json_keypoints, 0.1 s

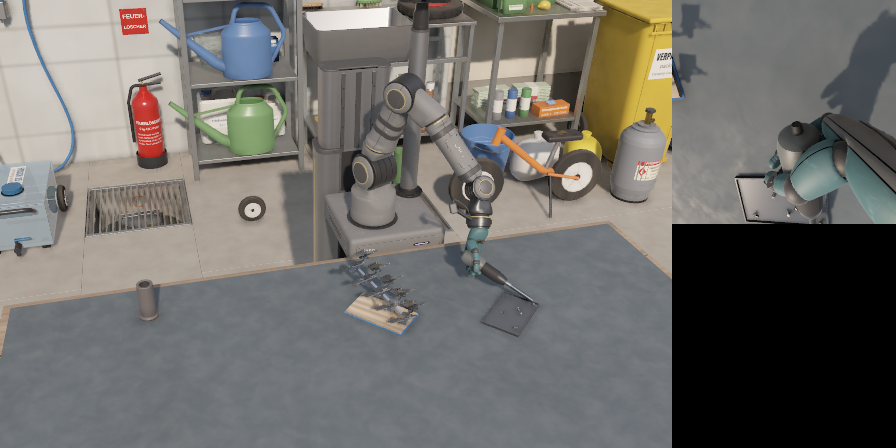R 445 145 831, 92 -25 -31, -31 2 -95, 1, tips 13 29 103, 18 45 104, 4 41 103. Base. Camera 1742 -602 1843, -82 24 -52, 27 96 1
{"arm": {"points": [334.9, 175.2, 867.9, 448.3, 144.8, 840.9, 441.6, 145.3, 820.6], "thumb": [13.4, 29.1, 102.8], "index": [17.8, 44.7, 104.4], "middle": [4.0, 41.5, 102.6]}, "base": [0.0, 0.0, 0.000]}

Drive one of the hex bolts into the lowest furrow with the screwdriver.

{"arm": {"points": [333.9, 176.4, 868.3, 447.0, 145.7, 840.8, 440.8, 146.2, 821.8], "thumb": [14.2, 33.4, 101.6], "index": [17.4, 40.8, 103.2], "middle": [4.3, 38.1, 101.2]}, "base": [0.0, 0.1, 0.000]}
